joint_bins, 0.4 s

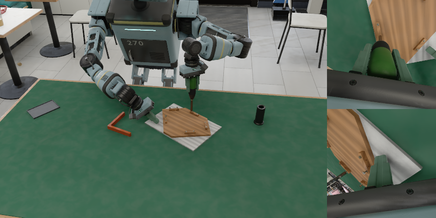R joints 96 -1 -78 56 94 -59 38, 555 152 781, -9 64 -76, 11 -76 -65, 0. L joints 100 61 -60 118 -98 105 86, 464 317 925, 9 5 -99, 55 -84 1, 36. Torso joints 367. Base. Camera 1769 449 1752, -79 -17 -59, -18 98 -4

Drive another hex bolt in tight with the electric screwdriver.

128 128 128 128 128 128 128 0 128 127 128 128 128 128 128 52 128 128 128 128
